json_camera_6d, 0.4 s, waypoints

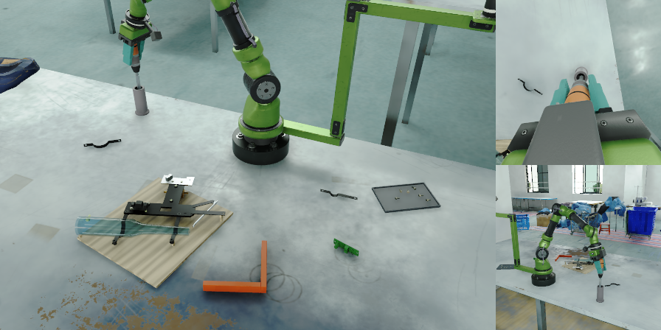R -363 -338 1443, -27 67 69, 49 -52 70, 35. Camera 787, 0 -80 -60
{"arm": {"position": [-0.363, -0.338, 1.443], "rotation": [-0.830, -0.527, 0.183, 0.486, -0.521, 0.702], "gripper": 0.035}}

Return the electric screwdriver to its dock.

{"arm": {"position": [-0.363, -0.301, 1.472], "rotation": [-0.830, -0.527, 0.182, 0.485, -0.522, 0.701], "gripper": 0.025}}
